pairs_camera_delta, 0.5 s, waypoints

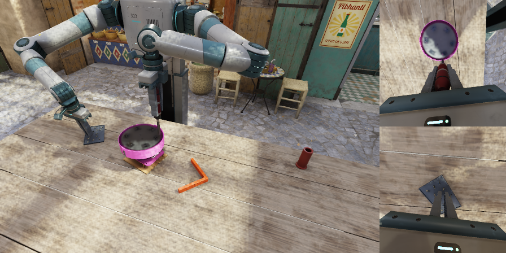R -510 32 1067, 6 68 73, -92 -25 31, 9. L -123 -62 798, -1 80 60, 33 -56 76, 30. Base. Camera 698, 2 -81 -59

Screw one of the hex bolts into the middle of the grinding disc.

R: position x=+0 y=+14 z=+11 rotation rx=-0.2 ry=+2.7 rz=+2.1 grip=+1 | L: position x=+0 y=-1 z=+0 rotation rx=+0.1 ry=-0.3 rz=+0.2 grip=-11 | base forward=+0 left=+0 turn_left=+0.0
